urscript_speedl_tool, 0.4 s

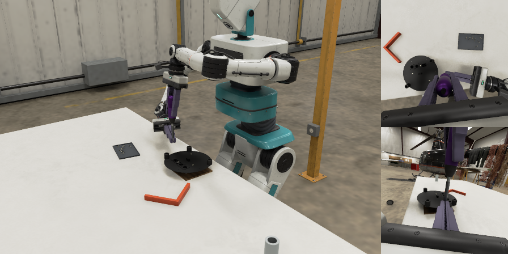R -91 674 1511, 25 14 -96, -97 1 -25, 2. L -91 541 1499, -14 98 -10, -56 1 83, 33. Base. Camera 751, -1 38 93, 100 2 0

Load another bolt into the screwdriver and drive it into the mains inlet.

speedl(in_tool([0.000, 0.001, -0.004, 0.00, 0.00, 0.00]), a=5) # right
rq_move(221) # right
speedl(in_tool([0.000, 0.000, -0.002, 0.00, 0.00, 0.00]), a=5) # left
rq_move(209) # left
set_base([0.000, 0.000, 0.000])
